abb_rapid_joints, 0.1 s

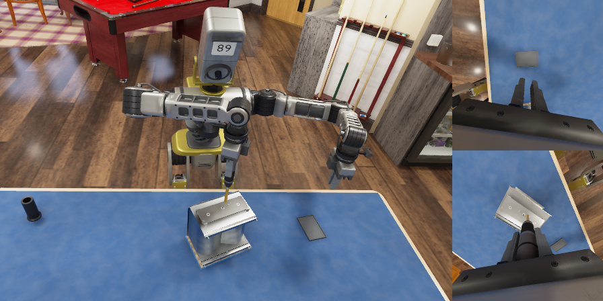R joints 122 11 -96 81 -59 96 6, 417 1 1120, 0 0 -100, -90 44 0, 30. L joints 96 71 -79 98 -85 106 -73, 418 383 1022, 0 0 -100, 98 -20 0, 13. Torso joints 378. Base. Camera 1080 -210 1759, -74 21 -63, 19 98 11
T_ROB_R: MoveAbsJ [122.4,11.4,-95.7,80.9,-58.9,95.8,5.8], vmax, fine, tool0;
T_ROB_R: g_MoveTo 29.9;
T_ROB_L: MoveAbsJ [96.4,70.7,-79.2,98.2,-85.4,106.4,-73.2], vmax, fine, tool0;
T_ROB_L: g_MoveTo 13.2;
Set_torso [377.6];
Set_base [0.0,0.0,0.0];

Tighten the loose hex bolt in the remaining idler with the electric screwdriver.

T_ROB_R: MoveAbsJ [122.4,11.4,-95.7,81.0,-58.9,95.8,5.9], vmax, fine, tool0;
T_ROB_R: g_MoveTo 19.9;
Set_base [-0.1,-0.1,0.0];
